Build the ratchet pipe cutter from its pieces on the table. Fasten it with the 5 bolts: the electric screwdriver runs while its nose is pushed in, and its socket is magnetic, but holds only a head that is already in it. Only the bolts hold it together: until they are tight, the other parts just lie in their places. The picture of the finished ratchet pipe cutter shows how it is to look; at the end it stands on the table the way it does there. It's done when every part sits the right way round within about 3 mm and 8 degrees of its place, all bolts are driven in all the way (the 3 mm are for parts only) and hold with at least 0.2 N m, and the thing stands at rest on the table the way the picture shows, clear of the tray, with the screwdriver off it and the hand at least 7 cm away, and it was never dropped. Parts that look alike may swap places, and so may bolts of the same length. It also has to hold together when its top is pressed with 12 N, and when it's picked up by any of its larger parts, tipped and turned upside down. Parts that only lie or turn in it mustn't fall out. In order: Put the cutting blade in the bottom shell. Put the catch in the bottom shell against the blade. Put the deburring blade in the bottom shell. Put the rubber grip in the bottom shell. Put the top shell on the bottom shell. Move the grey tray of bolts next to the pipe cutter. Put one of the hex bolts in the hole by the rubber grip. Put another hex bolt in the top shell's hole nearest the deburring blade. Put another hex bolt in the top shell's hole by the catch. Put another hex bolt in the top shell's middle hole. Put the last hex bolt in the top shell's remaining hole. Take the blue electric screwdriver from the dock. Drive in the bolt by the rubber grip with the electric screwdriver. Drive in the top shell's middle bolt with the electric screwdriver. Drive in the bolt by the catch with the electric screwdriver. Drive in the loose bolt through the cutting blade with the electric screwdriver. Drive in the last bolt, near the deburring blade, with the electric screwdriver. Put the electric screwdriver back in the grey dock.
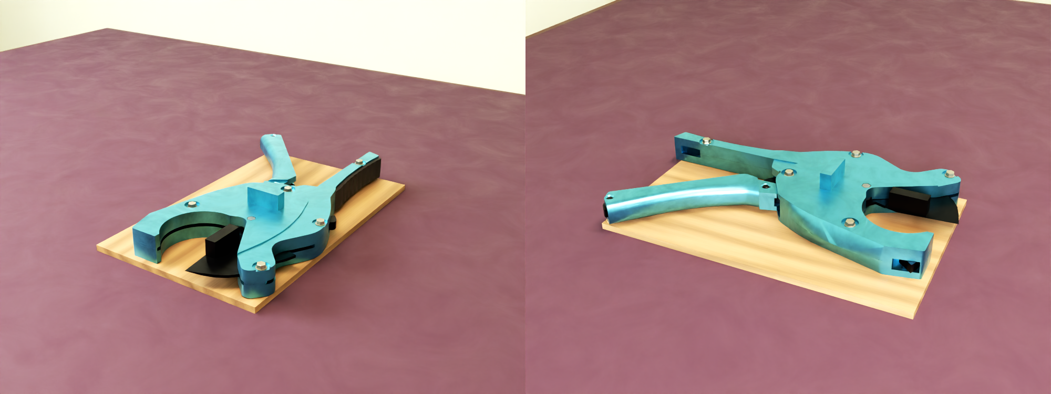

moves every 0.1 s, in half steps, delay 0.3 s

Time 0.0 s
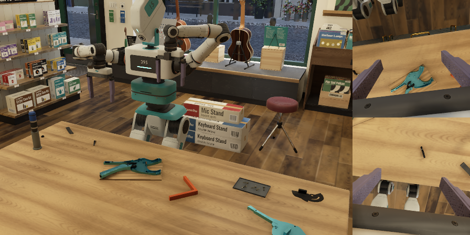C522 R402653686500600500411500545128e361602747 L494628680500600500589500455128e561567713

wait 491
B500500498
R495500503500502500500 L496500499500502500500 B500500493
R489500509 L488500498 B500500485
R481500513500504500500 L480500498500504500500 B501500478
R478500516500506500500 L476500497500506500500 B501500471
R481500515500506500500 L476500497500506500500 B501500465
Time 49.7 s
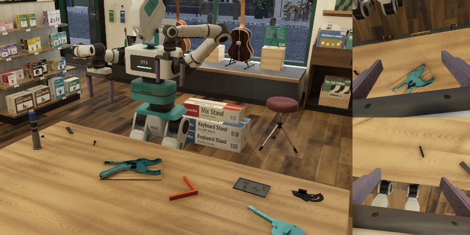C522 R400653687500600500412500547128e360602748 L492628679500600500588500453128e560567712

R480500517500506500500 L476500497500506500500 B501500459
R482500517500506500500 L477500499500506500500 B501500453
R482500517500506500500 L479500500500506500500 B501500447
R486500519501506498500 L479500502500506500500 B501500442
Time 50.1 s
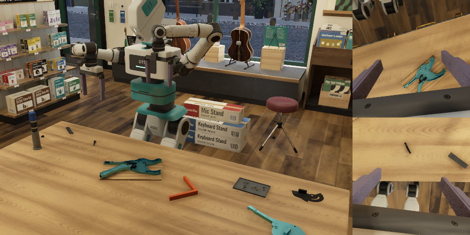C522 R386653697500600500419500558128e354602761 L477628677500600501581500442128e549565703

R486500517501506498500 L480500502499506502500 B502500437
R489500515502504501500 L482500503499504502500 B502500433
R491500516502504501500 L482500503500504500500 B502500429
R493500517500504500500 L484500503500504500500 B502500425
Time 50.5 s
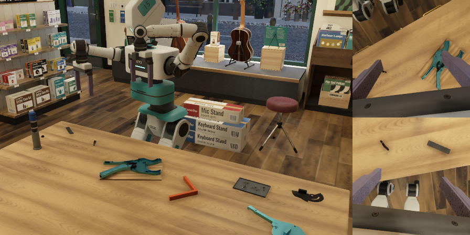C522 R369653716501600500433501574128e348602783 L454628678501600501567500426128e530563691

R493500517 L486500504500504500500 B502500422
R494500513500502500500 L490500505 B502499420
R497500510500504500500 L492500506499502502500 B502499418
R497500510 L494498505499502502500 B502500416
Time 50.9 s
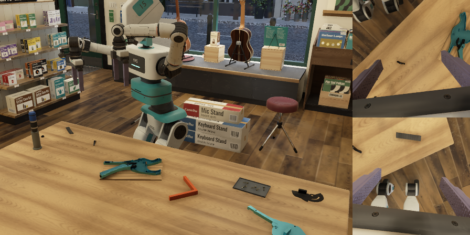C522 R354653743500600500454500589128e349603812 L426628684500600501547500412128e504562680

R500498506 L495500503 B502500416
R501498503 L497500501 B502500416
B502500416
B502500417
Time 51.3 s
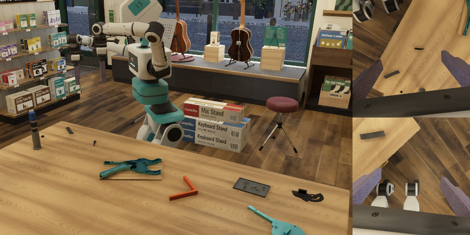C522 R346653775500600499479501598128e358603843 L400628699500600500521500402128e475561675

R501500498 L503500499 B502500419
R499500496 L503500497 B502500421
R498500493 L504500495 B502500424
R499500491502498501500 L504500493500498500500 B502500427
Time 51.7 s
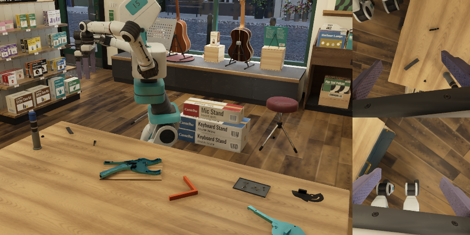C522 R346653802500600499501501600128e376603869 L381628717500600500499500400128e445561677

R497500489500496500500 L505500491 B501500431
R495500488500496500500 L506500489500496500500 B501499435
R494500486500496500500 L506500487500496500500 B502499440
R492500485500496500500 L505500485500496500500 B502500445
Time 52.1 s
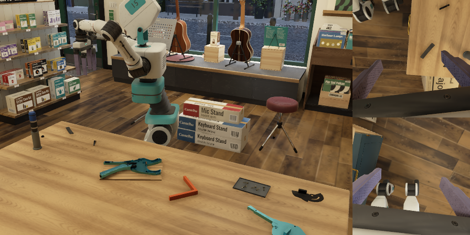C522 R353653831500600500526500597128e396603887 L366628740501600500474500403128e420562684

R491500482500496500500 L504500480500496500500 B501501451
R490500480500496500500 L505500478500496500500 B501500457
R490500480500494500500 L506500481500494500500 B501500463
R486500483500494500500 L505500483500494500500 B501500469
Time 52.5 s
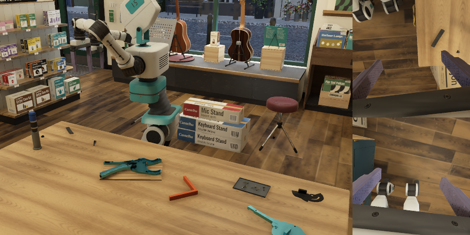C522 R361653848500600499540501592128e414603896 L360628755501600500460500408128e403562692

R487500481500496500500 L504500480500494500500 B500500475
R488498479502494501500 L505500477500494500500 B500500482
R486500477502494501500 L507500477500494500500 B500500490
R484500478500494500500 L505500477500494500500
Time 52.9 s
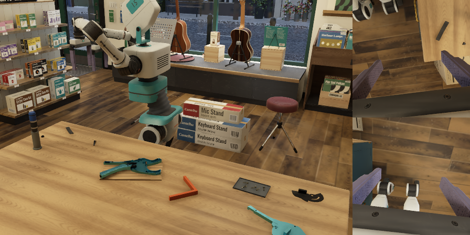C522 R365653855500600499546501589128e423603898 L358628763500600500454500411128e394564696

R486500479500494500500 L503502478500494500500
R490500484500496500500 L504500482
R494500492 L503500490500498500500
hold
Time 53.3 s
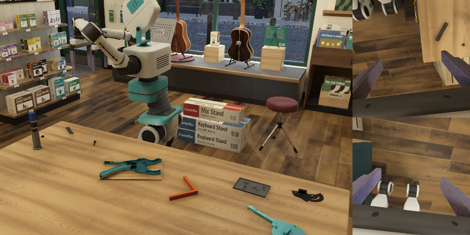C522 R363653853500600500544500590128e424602896 L358628761500600500456500410128e393566695

hold
hold
hold
hold
hold
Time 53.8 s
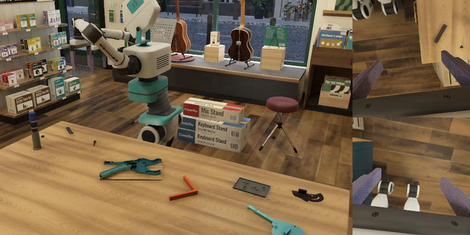C522 R362653851500600500543500590128e422602894 L359628759500600500457500410128e394567692

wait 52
L500500500500500500495
L499506496
L499516489500500500482
L498530480
L497546470500498500475
L496562461
L496574453500498500482
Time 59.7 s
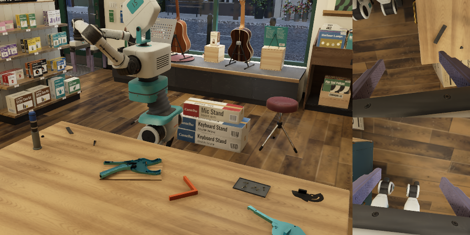C522 R362653852500600500543500590128e422602894 L359631757500600500457500410110e393568691

L495580448
L494582448500498500482
L494582448
L495580450497498501483
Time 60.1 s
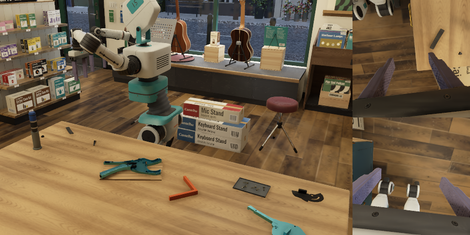C522 R362653852500600500543500590128e422602894 L358645748501600500459501409074e393577683

L498568460497498501500
L500550468
L498540472e504572480
L499538477
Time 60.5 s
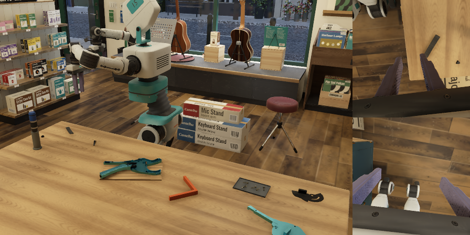C522 R362653851500600500543500590128e422602894 L357663737501600500460501408039e393596672

L500546475500498500491
L500564460
L500578448
L498580447500498500500
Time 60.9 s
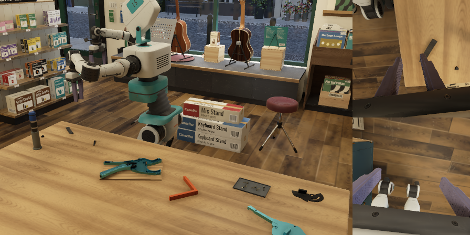C522 R362653851500600500543500590128e422602894 L356672732500600501460501408030e394611668

L495578448
L497580451497496501500
L500580454497496501503
L498570460
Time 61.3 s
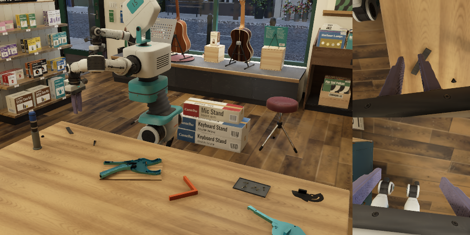C522 R362653852500600500543500590128e422602894 L356688721501600501462501408030e402599666

L498554466
L499536477
L500520487500500500494
L500508494
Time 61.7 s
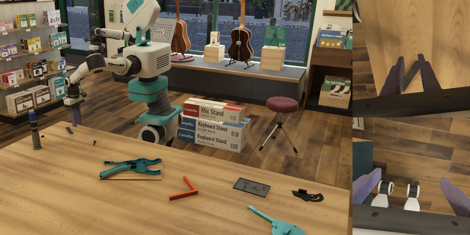C522 R362653851500600500543500590128e422602894 L356705712501600500463500407030e402599667

hold
L500498500500500500504
hold
hold
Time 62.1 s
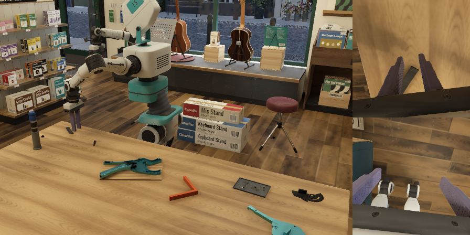C522 R362653852500600500543500590128e422602894 L355709709501600500463500407032e401600667

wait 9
B499500500
B497500500
B493500500
B489500500
B485500500
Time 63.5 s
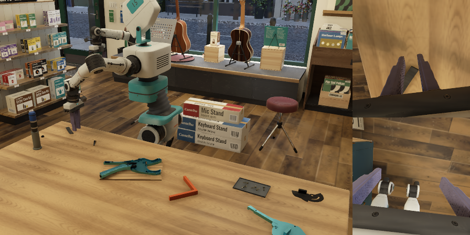C522 R362653851500600500543500590128e422602894 L356708709501600500463500407027e401599667

B481500500
B477500499
L500500500 B473500499
B470500500
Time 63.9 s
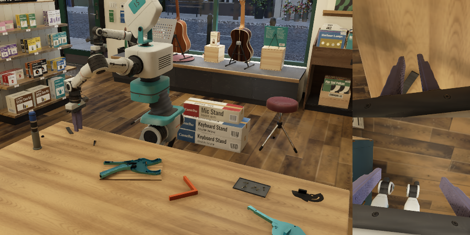C522 R366653850500600500543500590128e426602892 L360708707501600500463500407027e405599665

B467500500
B464500499
B460500499
B457500499
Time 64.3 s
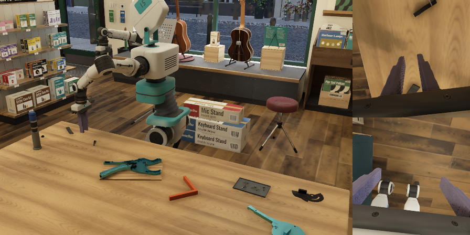C522 R377653845500600500543500590128e437602887 L370708703501600500463500407027e415600660

B454500500
B451500500
B448500499
R502500501 B445500499
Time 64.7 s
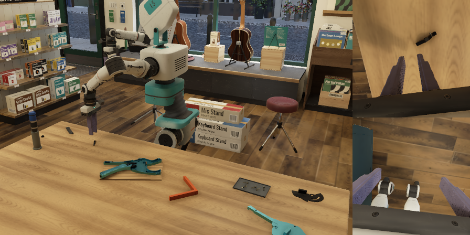C522 R393653838500600500544500590128e452602880 L385708696501600500463500407027e430600653

L499500502 B442500499
B440500499
L500500500 B438500499
B436500499
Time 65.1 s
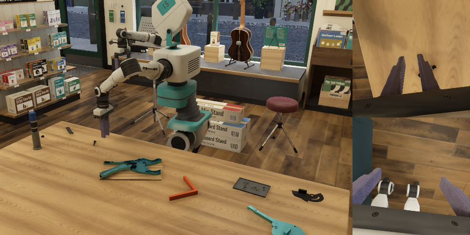C522 R413653829500600500544500590128e473602871 L405708686501600500463500407027e451600643

B433500499
B432500499
B430500499
B429500499
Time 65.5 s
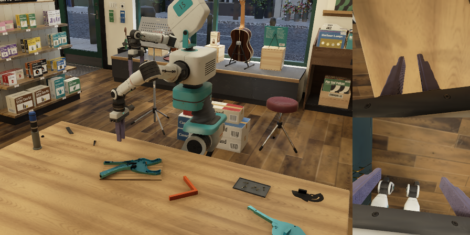C522 R438653817500600500544500590128e498602859 L429709675501600500463500407027e475600632

B427500499
B427500499
B426500499
B425501499
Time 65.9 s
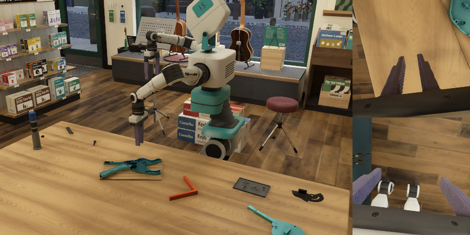C522 R465653804500600500544500590128e526602846 L457709662501600500462500407027e502600619

B424501499
B424500499
B424500499
R501500503 B424500498
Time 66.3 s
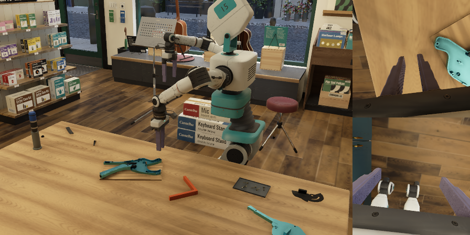C522 R495653790500600500545500590128e555602832 L485708648501600500462500407027e530600605

B424500498
B425500499
B426500499
R498500499 L500500500 B427500499
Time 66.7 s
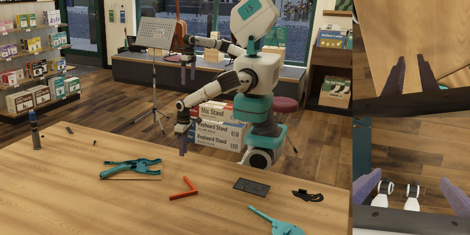C522 R525653776500600500545500589128e586602818 L515708634501600500462500408027e560600590

B427500499
B428500499
B430500499
B432500499
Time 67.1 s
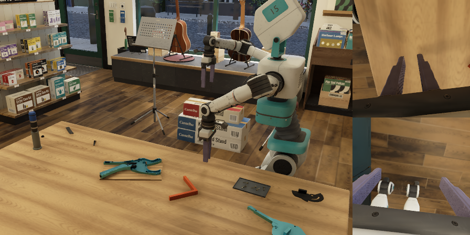C522 R555653762500600500545500589128e615602803 L544708620501600500461500408027e589600576

B434500499
B436500499
B438500499
B439500499
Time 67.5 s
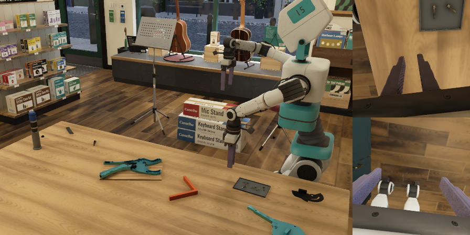C522 R582653749500600500545500589128e643602790 L572708607501600500461500408027e616600563

B442500499
B445500499
R498500499 B448500499
B450500500
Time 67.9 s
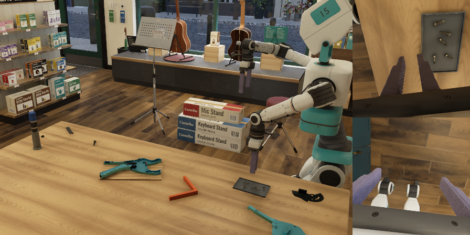C522 R607653737500600500546500589128e668602777 L596708595501600500461500408027e640600550

L501500498 B453500500
B457500499
B460500499
L497500501 B463500499
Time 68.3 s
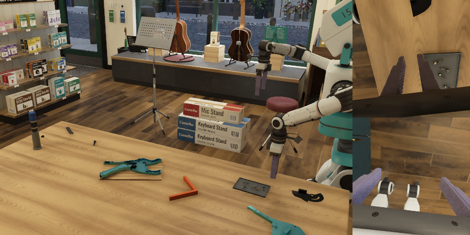C522 R628653726500600500546500589128e689602767 L616708584501600500461500408027e661600540

L500500500 B466500500
B470500500
B474500500
B477500499
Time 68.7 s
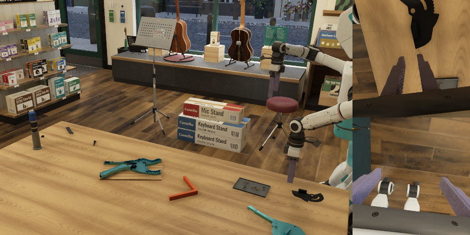C522 R644653718500600500546500589128e705602759 L632708576501600500460500408027e676600532

B481500499
B485500500
B489500500
B492500500
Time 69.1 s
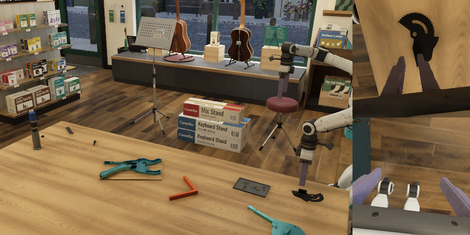C522 R655653713500600500546500589128e716602753 L643708571501600500460500408027e687599527

hold
hold
hold
hold
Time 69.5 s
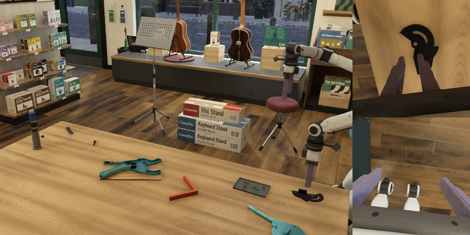C522 R659653711500600500546500589128e721602751 L647708569501600500460500408027e692599524

hold
hold
hold
hold
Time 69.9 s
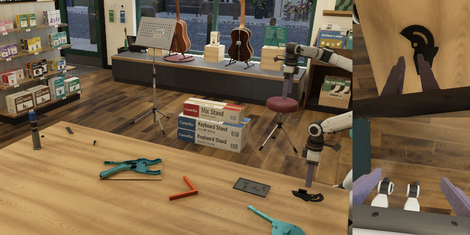C522 R659653711500600500546500589128e721602751 L648708569501600500460500408027e692599524

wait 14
L500500500500500500503
L494504498
L489508496
L483516495
L481522494500500500494
L483524495
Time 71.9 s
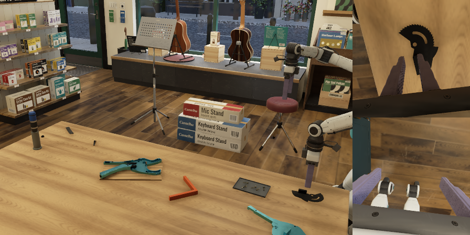C522 R659653711500600500546500589128e721602751 L647709568501600500460500408027e692600524

L487526496
L494522498499500502505
L499516497
L500510500500500500500
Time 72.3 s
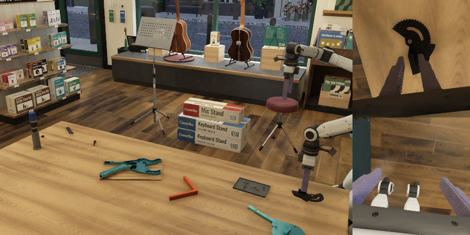C522 R659653711500600500546500589128e721602751 L643714567501600500460501408030e689604524

L498508499
hold
hold
L501500498500500500475
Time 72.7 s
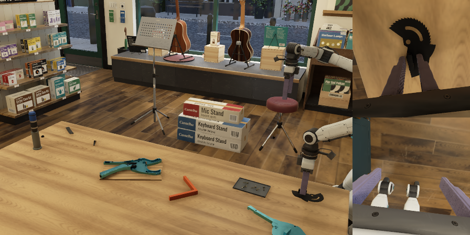C522 R659653711500600500546500589128e721602751 L643717567501600500460500408025e688607524

hold
hold
hold
hold
L500500500
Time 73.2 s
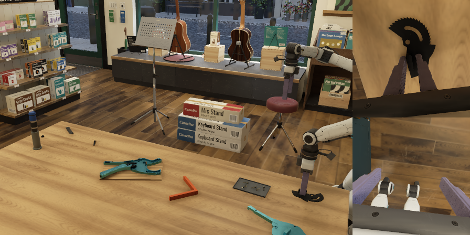C522 R659653711500600500546500589128e721602751 L642717567501600500460501408011e688608524

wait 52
L500496500
L500492500
L498490499500496500500
L494488500500486500500
L490488499500472500500
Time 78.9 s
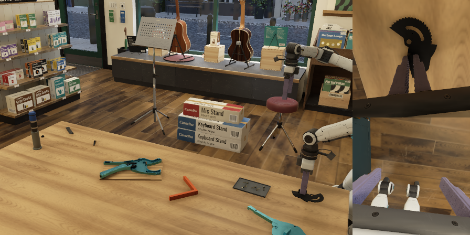C522 R659653711500600500546500589128e721602751 L642717567501600500460500408010e688607524

L484490497498458499500
L478490495498446499500
L476492497500438500500
L474492496500432500500
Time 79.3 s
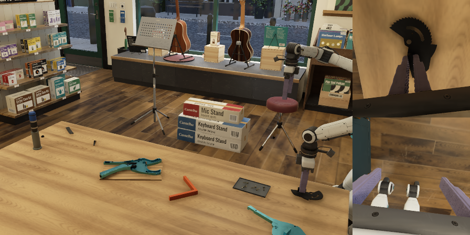C522 R659653711500600500546500589128e721602751 L641715566501600500475500403010e688607524

L477494495500432500500
L477494493499432502500
L475494492499432502500
L475492492500432500500
